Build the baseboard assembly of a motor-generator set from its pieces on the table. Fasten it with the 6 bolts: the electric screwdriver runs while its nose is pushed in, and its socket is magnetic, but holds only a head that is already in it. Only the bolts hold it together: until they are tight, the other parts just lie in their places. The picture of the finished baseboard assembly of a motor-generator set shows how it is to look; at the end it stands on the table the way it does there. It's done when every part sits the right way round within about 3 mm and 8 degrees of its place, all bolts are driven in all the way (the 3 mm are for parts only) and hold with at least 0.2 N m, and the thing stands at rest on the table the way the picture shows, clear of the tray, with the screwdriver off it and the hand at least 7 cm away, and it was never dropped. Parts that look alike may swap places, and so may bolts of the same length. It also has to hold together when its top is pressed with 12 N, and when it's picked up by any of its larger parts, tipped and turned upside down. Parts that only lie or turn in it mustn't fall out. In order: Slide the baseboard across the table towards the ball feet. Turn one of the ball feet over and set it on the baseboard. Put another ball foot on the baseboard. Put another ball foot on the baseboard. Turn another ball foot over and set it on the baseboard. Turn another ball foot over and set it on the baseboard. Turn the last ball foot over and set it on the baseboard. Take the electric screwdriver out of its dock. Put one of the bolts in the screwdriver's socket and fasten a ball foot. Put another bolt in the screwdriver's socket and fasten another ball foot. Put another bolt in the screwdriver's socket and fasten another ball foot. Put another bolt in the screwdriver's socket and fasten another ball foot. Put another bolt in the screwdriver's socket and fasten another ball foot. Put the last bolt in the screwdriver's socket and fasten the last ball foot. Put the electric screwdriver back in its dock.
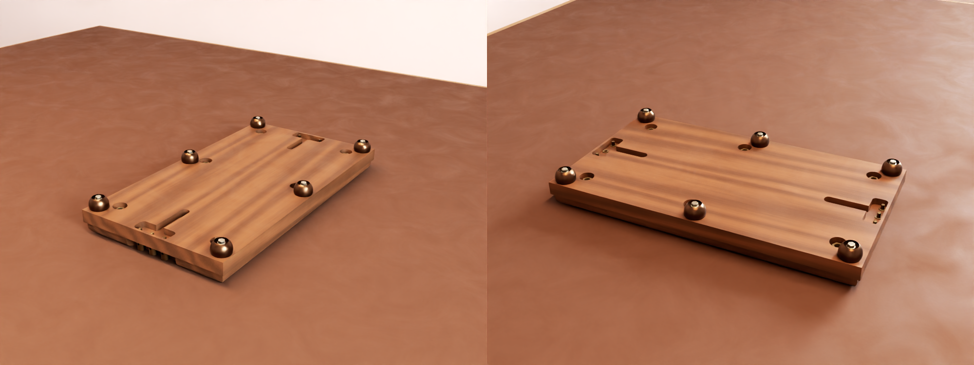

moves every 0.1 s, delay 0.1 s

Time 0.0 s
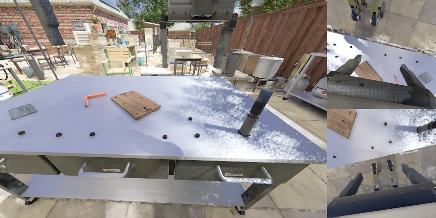C534 R515515317500600500600500496110e571493286 L435503309500600500400500504110e402475250 E502533

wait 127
E512503
E538510
E571519
E595525
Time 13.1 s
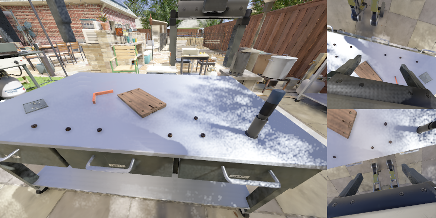C536 R527514314500600500598500482110e579492276 L447502316500600500402500517110e406475263 E510535

E602527
E589523
E558516
hold
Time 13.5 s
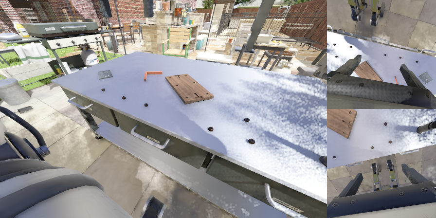C542 R556512299500600500586500448110e591490245 L482500330500600500414500551110e425472295 E531541

hold
hold
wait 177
R500499500 L500499500
R500495500 L500495500e500495500
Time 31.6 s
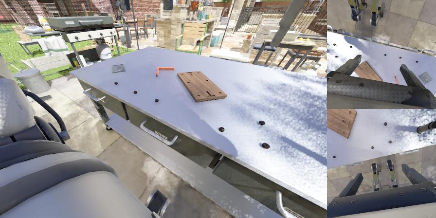C543 R560512295500600500582500443110e592490239 L489500331500600500418500557110e429472300 E534542

R500488500e500488500 L500488500e500488500
R500481500e500481500 L500482500e500481500
R500476500e501475500 L500476500e499475500
R500472500e501471500 L500472500e499471500
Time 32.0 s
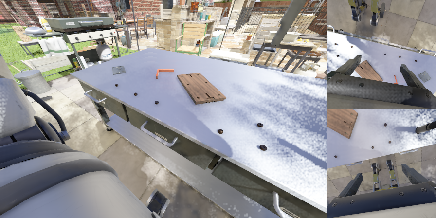C543 R560511295500600500582500443110e591489239 L489499331500600500418500557110e429472299 E534542

R500470500e502469500 L500470500e498468501
R500470500e503468501 L500470500e497466502
R500473500e505469502 L500472500e496466503
R500477500e507472502 L500476500e494468504
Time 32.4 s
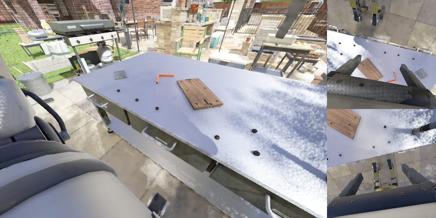C543 R560508295500600500582500443110e590486238 L488496331500600501418500557110e431469298 E534542

R500482500e508477503 L500482500e493472505
R500489501e508485503 L500490500e493480505
hold
hold
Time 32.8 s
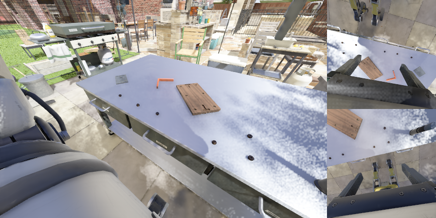C543 R560510295500600500582500443110e591488239 L488498331500600500418500557110e430471299 E534542

R500500500
hold
hold
hold
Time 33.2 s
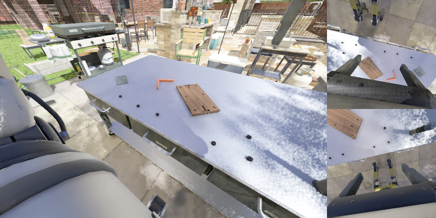C543 R560511295500600500582500443110e591489239 L488499331500600500418500557110e429472299 E534542

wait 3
B500500504
R498500502500499500500 L497500500500499500500 B500500510
R494500505500498500500 L492500500500498500500 B500500518
R491500507500497500500 L488500500500497500500 B500500527
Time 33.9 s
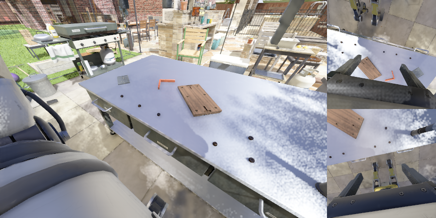C543 R559511296500600500583500444110e590489240 L487499331500600500417500556110e428472299 E534542

R490500508500496500500 L486500499500496500500 B500500535
R490500507500497500500 L486500499500496500500 B500500541
R491500507500497500500 L487499499500497500500 B500500548
R492500507500497500500 L488499498500497500500 B500500554
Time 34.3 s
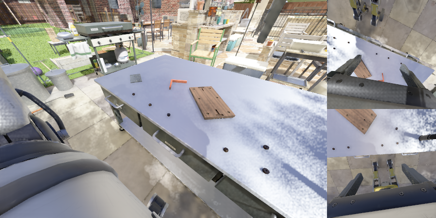C543 R555511299500600500585500448110e588489241 L482499330500600501414500551110e426473299 E534542

R491500506500497500500 L488500498500497500500 B500500560
R491500505500497500500 L489500499500498500500 B500500565
R492500505500497500500 L491500499500498500500 B500500570
R494500505500498500500 L492500498500498500500 B500500574
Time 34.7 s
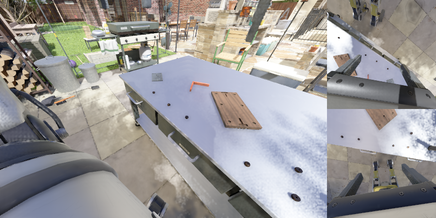C543 R552511302500600500588500452110e585489243 L477499330500600500412500548110e423475299 E534542

R495500504501498500500 L492499498500498500500 B500500577
R495500503 L493499499500498500500 B500500579
R496500502500499500500 L495500499 B500500580
R498500502 L497500499500499501500 B500500581
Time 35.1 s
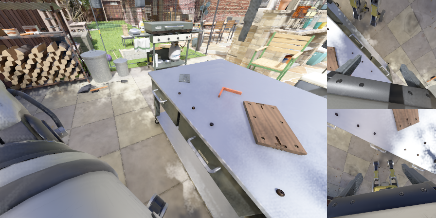C543 R549511304500600500589500454110e581489248 L474499329501600500411500545110e417476296 E534542

R499500501500499500500 B500500581
B500500580
B500500578
R501500499500501500500 L501500500 B500500576
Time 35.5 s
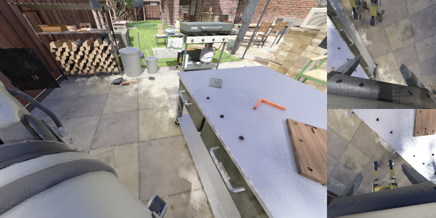C543 R549511304500600500589500455110e582489245 L473499329500600500411500545110e420476298 E534542

R503500498 L503500501500501500500 B500500573
R504500497500501500500 L505500501 B500500569
R505500497500502500500 L506500501500502500500 B500500564
R505500496500502500500 L507500501500502500500 B500500559
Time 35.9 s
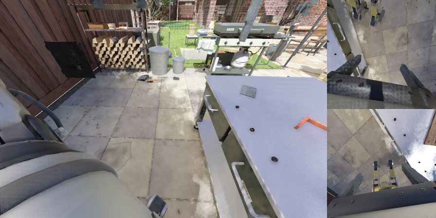C543 R550511303500600500588500453110e582489247 L475499330500600500411500546110e419475296 E534542

R506500495500502500500 L509500501500502500500 B500500553
R508500495500502500500e509497493 L510500501500502500500 B500500546
R509500495500503500500 L511500501500503500500 B500500539
R508500494500503500500 L512500501500503500500 B500500532
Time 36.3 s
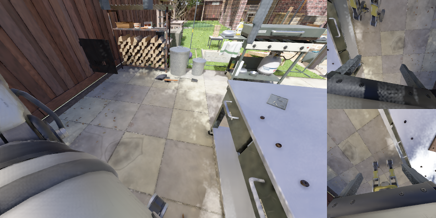C543 R553512301500600500587500451110e585489244 L479500330500600500413500549110e422475298 E534542

R508500493500503500500 L512500502500503500500 B500500525
R509499492500503500500 L512500502500503500500 B500500517
R510499492500503500500 L513500501500503500500 B500500509
R510500492500504500500 L514499501500504500500 B503500502
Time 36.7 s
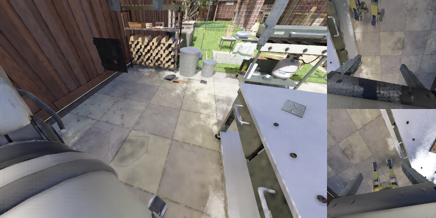C543 R557512297500600500584500446110e589489241 L485500331500600500416500554110e426473299 E534542

R508500493500503500500 L512499500500504500500 B512500500
R506501496500502500500 L509501501 B525500500
R504501500 B538500500
L503501503500500500500 B548500499
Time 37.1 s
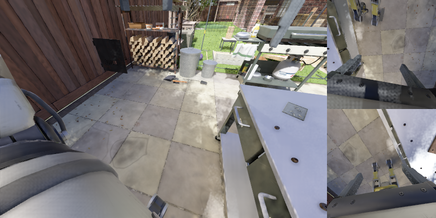C543 R560512295500600500582500443110e592490239 L488500331500600500418500557110e429472300 E534542

B555500500
B560500500
B562500500
B561500500
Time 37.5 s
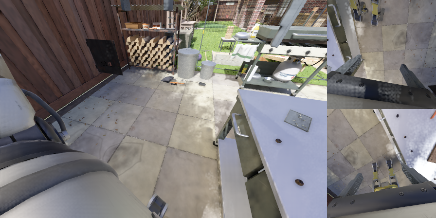C543 R560512295500600500582500443110e592490239 L489500331500600500418500557110e429472299 E534542

B556500500
L499500499 B549500500
B540500499
B530500499
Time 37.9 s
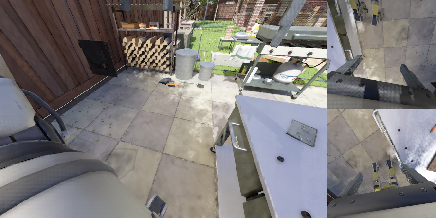C543 R560512295500600500582500443110e590490237 L489500331500600500418500557110e428472297 E534542

B517500500
B505500499
R500499497 L500499498500501500500 B499500494
R503499495500502500500 L504499499500502500500 B499500487
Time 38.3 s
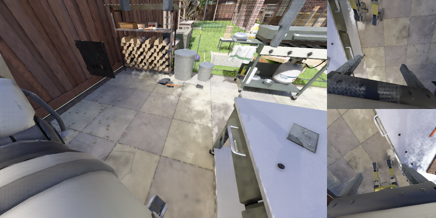C543 R560512295500600500582500443110e592490239 L489500331500600500418500557110e430472299 E534542

R507501495500503500500 L510500500500502500500 B500500479
R509501494500503500500 L513501501500503500500 B501500471
R509500492500503500500 L513500500500504500500 B501500464
R508499491500503500500e507499489 L514499500500503500500e510500505 B500500457
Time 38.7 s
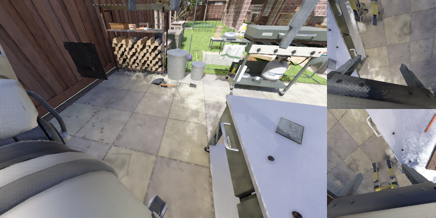C543 R563512292500600500580500440110e594490239 L493500331500600500420500560110e431471299 E534542

R508500492500503500500 L513500500500503500500e509503508 B500500450
R507500492500503500500 L512500499500503500500e508505510 B500500444
R507500492500503501500 L511500499500503500500e507505510 B500500438
R507500493500503500500 L510500499500503500500e507505510 B500500434
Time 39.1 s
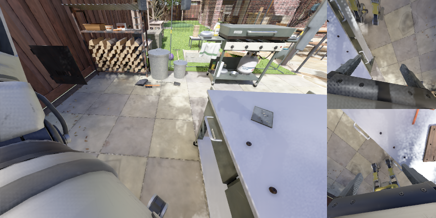C543 R566512289500600500577500436110e596490236 L498500331500600500423500564110e435472302 E534542

R506500493500503500500 L509500499e506505509 B500500430
R505499495 L508500500500502500500e506505508 B500500426
R504499495500501500500e502497493 L507500500e506505508 B500500422
R504500495500502500500 L506500499500502500500 B500500420
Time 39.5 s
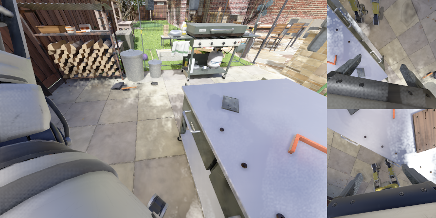C543 R569512286500600500574500433110e599490229 L503500330500600500425500567110e441474308 E534542

R503500496 L505500499e503504505 B500500419
B500500419
L501501500 B500500419
B500500420
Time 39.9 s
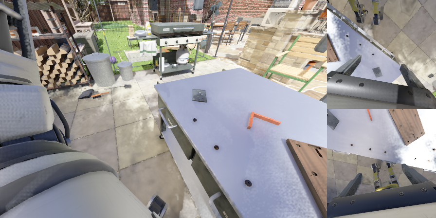C543 R570512285500600500574500432110e599490228 L504500330500600500426500568110e442475309 E534542

B500500422
R499500501 L499500500 B500500424
R498500502 L497500501 B500500427
R497500503500499500500 L495500501500499499500e495497495 B500500431
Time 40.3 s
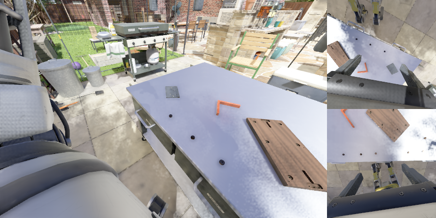C543 R569512285500600500574500432110e599490229 L503500330500600500426500568110e441475310 E534542

R496500504500498500500 L494500500500498499500 B500500435
R495500505500498500500 L493499500501498500500e494495492 B500500440
R495500506500498500500 L491500501500498500500e493494490 B500500446
R495500506500498499500 L490500500500498500500e493494489 B500500453
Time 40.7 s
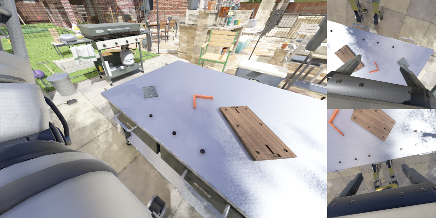C543 R568512288499600500576501434110e598490231 L500500331500600500424500565110e438473306 E534542

R493500507500497499500 L489500501500497500500e492495490 B500500459
R493500507500497500500 L489500501500497500500 B500500466
R493500507500497500500 L488500501500497500500e491498493 B500500474
R492500508500497500500 L487500500500497500500 B500500481
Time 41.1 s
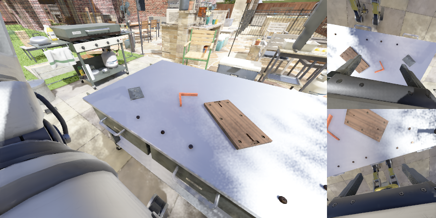C543 R565512290500600500578500437110e596489234 L496500331500600500422500562110e435472303 E534542

R491500508500497500500 L487500500500497500500 B500500489
R491500509500497500500 L487500500500497500500
R492500508500497500500 L488500500500497500500e491500495
R493500505500497500500 L490500500500497500500
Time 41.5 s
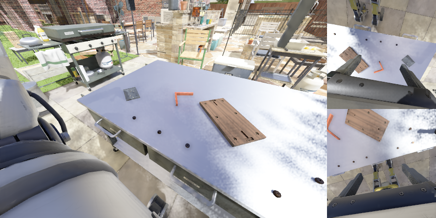C543 R561512294500600500581500442110e592489238 L490500331500600500419500558110e430472300 E534542

R497500503 L495500499
hold
R500500500
hold
hold
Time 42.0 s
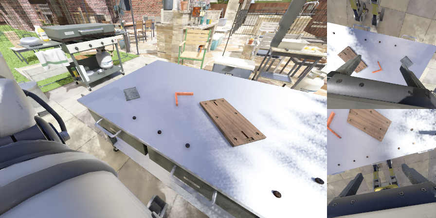C543 R560512295500600500582500443110e591489239 L489500331500600500418500557110e429472300 E534542

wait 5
E495500
E474502
E442504
E411507
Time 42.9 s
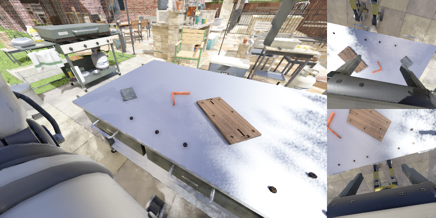C543 R553512301500600500587500451110e590489248 L479500329500600500413500549110e422472293 E529542

E393509
E393509
E412507
E444504
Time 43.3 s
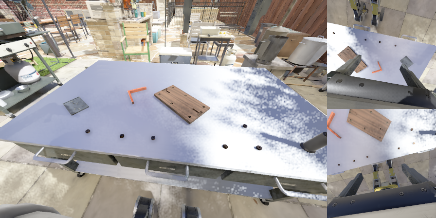C545 R517511318500600500600500494110e573488286 L437499312500600500400500506110e402471254 E503545

hold
hold
hold
hold
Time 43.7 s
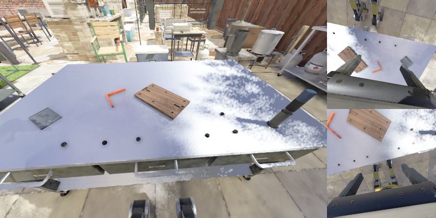C546 R508511319500600500600500503110e567488293 L429499305500600500400500497110e400471245 E498545

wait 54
L499501501501499500500
L498502502501497499500
L498503504502496499500
L497504506503494498500
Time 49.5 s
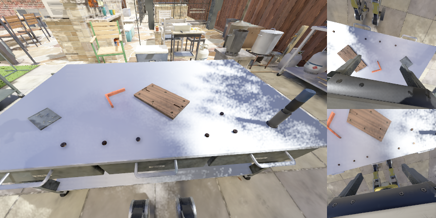C545 R508511319500600500600500503110e567488293 L429499306501600501400501494110e400471245 E498545

L496505507504492498500
L494506508505490498500
L493507509506488497500
L492508511507487496500e494503491
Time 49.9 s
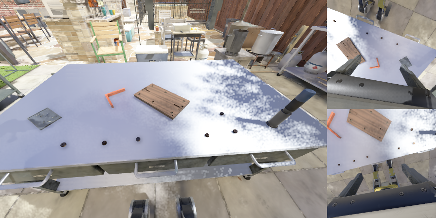C546 R508511319500600500600500503110e567488293 L426502310504599510403506478110e397473243 E498545

L491509513507486495500
L491510514508484494500
L490511515509482493500
L489512515509481491500e490507489
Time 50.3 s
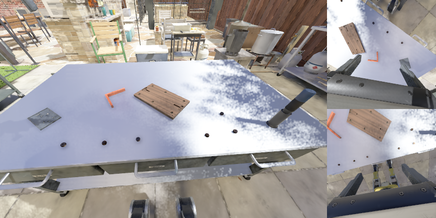C546 R508511319500600500600500503110e567488293 L422507316509597523412518456110e393476239 E498545

L489512516509481490500
L489513517510480489500
L488514518510479488500e488511488
L487513518510479486500
